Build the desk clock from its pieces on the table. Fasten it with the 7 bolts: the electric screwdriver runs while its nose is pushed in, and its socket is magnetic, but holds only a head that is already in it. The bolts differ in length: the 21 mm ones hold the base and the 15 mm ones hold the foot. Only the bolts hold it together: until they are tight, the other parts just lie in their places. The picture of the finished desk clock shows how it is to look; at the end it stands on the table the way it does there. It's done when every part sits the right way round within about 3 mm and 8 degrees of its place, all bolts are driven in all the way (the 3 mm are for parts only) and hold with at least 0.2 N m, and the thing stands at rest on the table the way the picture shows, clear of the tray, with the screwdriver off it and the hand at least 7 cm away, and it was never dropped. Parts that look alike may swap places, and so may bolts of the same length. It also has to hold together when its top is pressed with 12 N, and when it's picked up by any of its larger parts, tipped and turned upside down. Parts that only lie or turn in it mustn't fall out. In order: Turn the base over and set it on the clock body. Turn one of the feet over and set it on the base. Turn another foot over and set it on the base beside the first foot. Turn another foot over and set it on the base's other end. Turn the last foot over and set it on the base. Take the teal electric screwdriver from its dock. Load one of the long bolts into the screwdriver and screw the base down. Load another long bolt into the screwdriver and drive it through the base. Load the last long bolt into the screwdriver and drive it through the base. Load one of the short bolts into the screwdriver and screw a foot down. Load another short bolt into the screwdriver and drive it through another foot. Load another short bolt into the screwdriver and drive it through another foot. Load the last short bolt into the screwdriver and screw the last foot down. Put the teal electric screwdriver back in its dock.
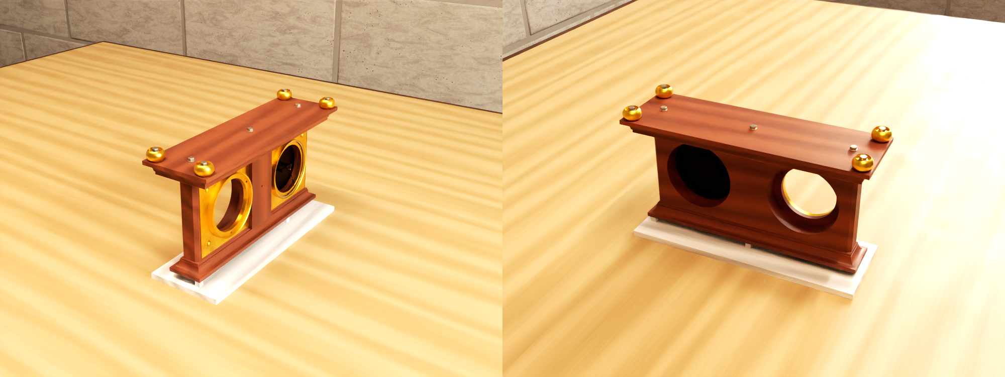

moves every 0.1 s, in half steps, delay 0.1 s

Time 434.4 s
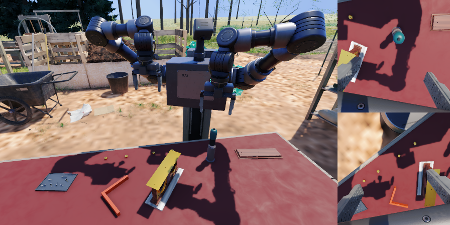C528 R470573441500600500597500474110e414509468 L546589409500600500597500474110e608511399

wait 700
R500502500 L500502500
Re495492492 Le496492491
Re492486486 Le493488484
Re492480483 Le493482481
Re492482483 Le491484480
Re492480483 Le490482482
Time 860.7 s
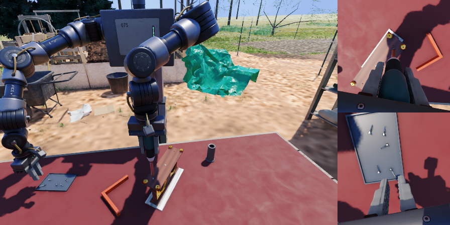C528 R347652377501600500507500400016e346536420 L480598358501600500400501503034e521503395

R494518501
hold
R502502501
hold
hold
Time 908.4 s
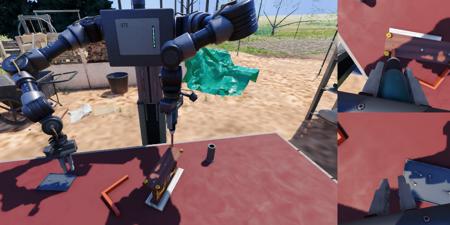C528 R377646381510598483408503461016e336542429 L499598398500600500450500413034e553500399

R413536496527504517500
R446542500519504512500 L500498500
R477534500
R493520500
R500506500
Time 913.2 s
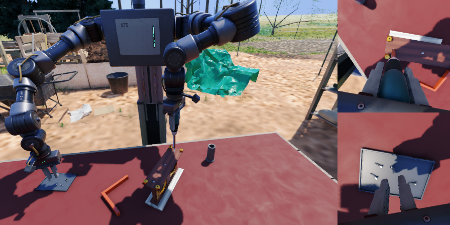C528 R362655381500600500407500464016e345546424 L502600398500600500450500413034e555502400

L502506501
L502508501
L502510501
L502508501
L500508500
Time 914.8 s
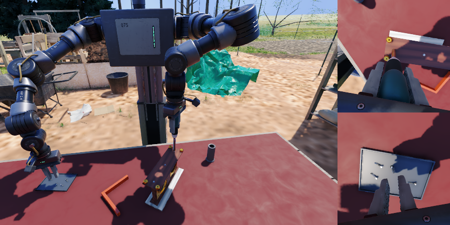C528 R362655381500600500407500464016e345546424 L502603398499600500450500413034e555505400

hold
hold
hold
hold
hold
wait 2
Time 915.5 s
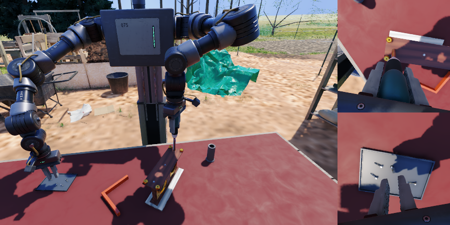C528 R362655381500600500407500464016e345546424 L502603398499600500450500413034e555505400

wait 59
R500500500500500500494
R500502500 L500502500
R500504500 L500506500
R500508500 L502510501
R500512500 L502512501
R500514500 L502512501
R503514499
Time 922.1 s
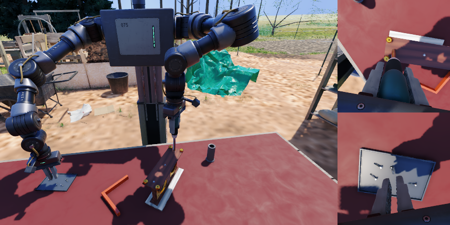C528 R361657381500600500407500464010e347547424 L502604398499600500450500413034e555505400

R503514499500502500500
R503512499
R500512500
R500510500
R500512500
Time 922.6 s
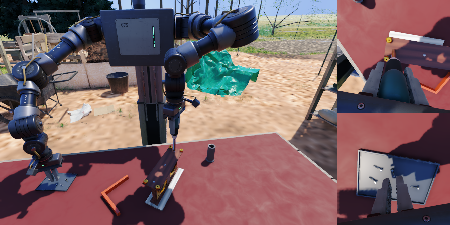C528 R362660381500600500406500465010e349549424 L502605398500600500450500413034e555506400

R501512498 L500508500
R501512498
R501510498
R502508501
R500508500 L502508501
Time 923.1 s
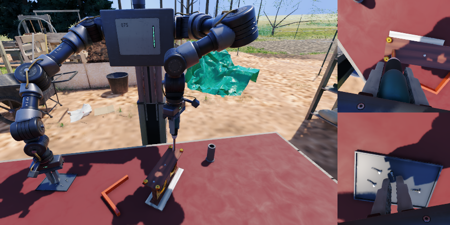C528 R362662381500600500406500465010e351551424 L502605398500600500450500413034e555506400

R499508502
R500508500
R500506500 L500508500
R500506500
R500506500
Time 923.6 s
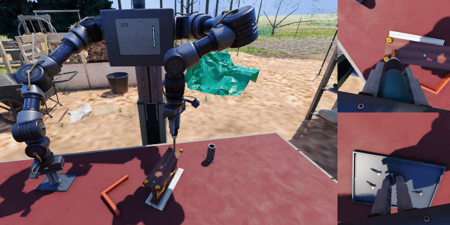C528 R362664381500600500406500465010e352552424 L502605398500600500450500413034e555506400

R500506500 L502508501
R500504500
R500504500
hold
hold
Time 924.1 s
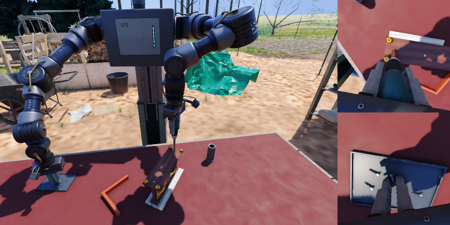C528 R362665381500600500406500465010e352553424 L502605398500600500450500413034e555506400

R501500498502500501490 L500508500
hold
hold
hold
hold
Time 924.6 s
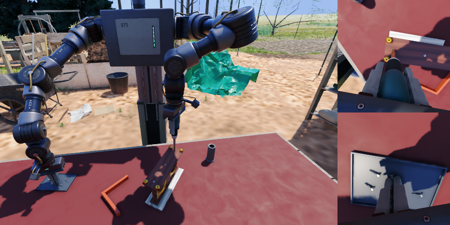C528 R362665381500600500406500465002e353553424 L502605398500600500450500413034e554506400

hold
hold
L502508501
hold
hold
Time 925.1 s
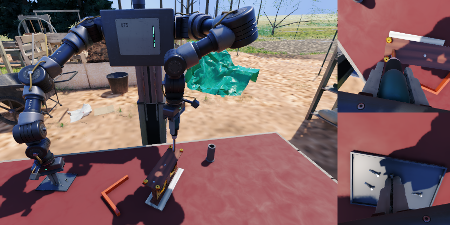C528 R362665381500600500406500465002e353553424 L502605398500600500450500413034e555506400

hold
hold
hold
L502508501
hold
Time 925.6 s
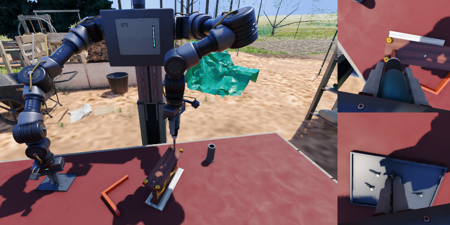C528 R362665381500600500406500465002e353553424 L502606398500600500450500413034e555506400

hold
hold
hold
L502508501
hold
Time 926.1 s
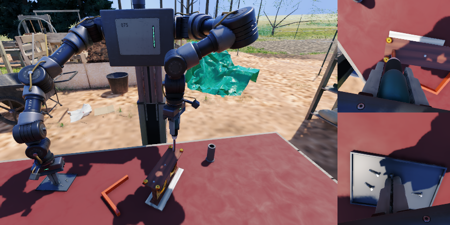C528 R362665381500600500406500465002e353553424 L502606398500600500450500413034e555506400

L502508501
hold
hold
hold
L502508501501500498500
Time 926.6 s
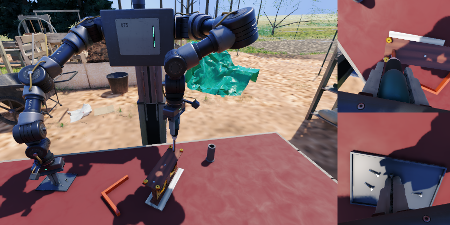C528 R362665381500600500406500465002e353553424 L502606398499600500451500413034e555507400

hold
hold
hold
hold
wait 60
R502498501 L502502501501498498500
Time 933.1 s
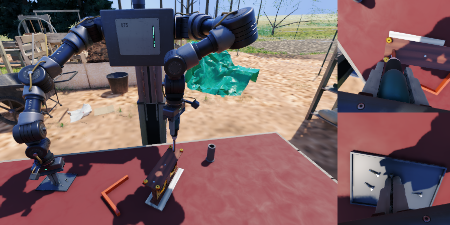C528 R362665381500600500406500465002e353553424 L502606398500600500450500413034e555507400

R503494499 L502496501501494498500
R501488498 L502494501500492500500
R501484498 L502494501500494500500
R500480500 L502494501500496500500
R500476500498500499500 L502490501501498498500
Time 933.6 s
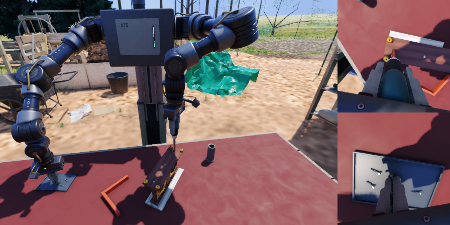C528 R362663381500600501406500465002e351551424 L502605398499600500454500411034e555506400

R506472501497500498500 L500486500
R520468503493500496500 L500484500
R547464503486498492500 L499484502
R578460503478496486500 L499482502
R603462505471494482500 L495476497
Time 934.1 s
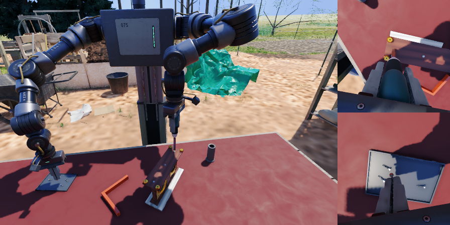C528 R370655381505600492407501463002e342546427 L502602398500600500455501411034e555504400

R612466505466494479500 L488470493
R616472503461494476500 L469464481
R617476501457494474500 L447462468500502500500
R615476500456492473500 L427462455500504500500
R615474500451492472500 L415466448e421474484
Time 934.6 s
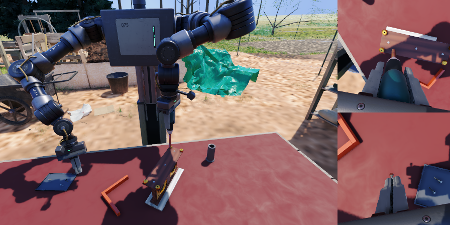C528 R395648381522591465409505458002e336549434 L495595394500600500454500411034e550499399

R614470502448494473500 L412472444499504502500
R615470505448494473500 L410476440
R615468505447494475500e537574532 L412484441499504502500
R612470505449496476500 L413490442
R612470505449496476500 L431504453498502499500
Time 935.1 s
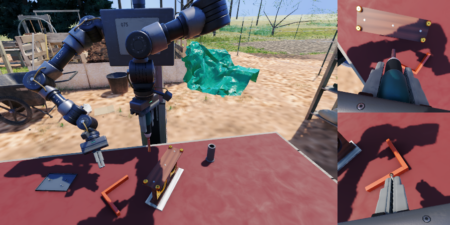C528 R426640382543560432414506450002e342567444 L471589378500600501451501413034e525496395

R611468507451496477500 L452518468
R612466505453498481500 L476524485
R616466503457498483500 L493516496
R612470489462500486500 L502506501
R605476475470500488500e609540494
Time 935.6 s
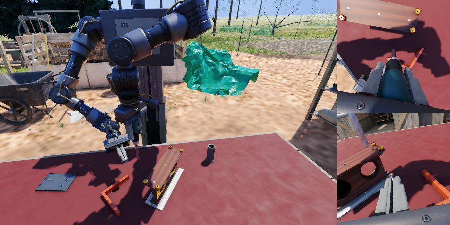C528 R453632382552524418415501447002e364584449 L465593374500600500451500413034e516499396

R582482461479500492500
R552492457
R527498463
R513500480
R505500491
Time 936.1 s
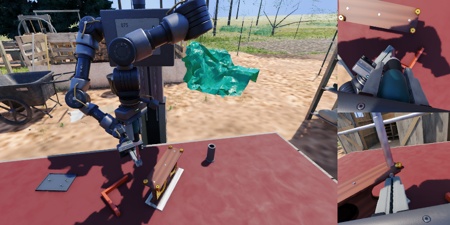C528 R465630374553515416415500447002e379587446 L465593374500600500451500413034e516499395

hold
hold
hold
hold
hold
hold
hold
L500498500
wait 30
L502502501
L504506500
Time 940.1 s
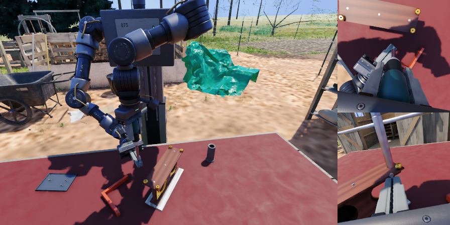C528 R465630373553515416415499447002e379587446 L465593374500600500451500413034e516500395

L506512499
L506514499e503504499
L504514498
R499498502 L503510499
hold
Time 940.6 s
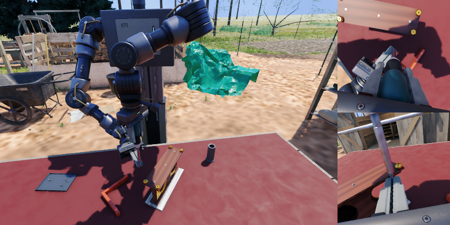C528 R466630373553515416415500447002e378587446 L466596373500600500451500413034e516501395

L499500502500502500500
R500498500498500499500 L499500502500514500500
L499500502500534500500
L500500500500546500500
L500500500500550500500
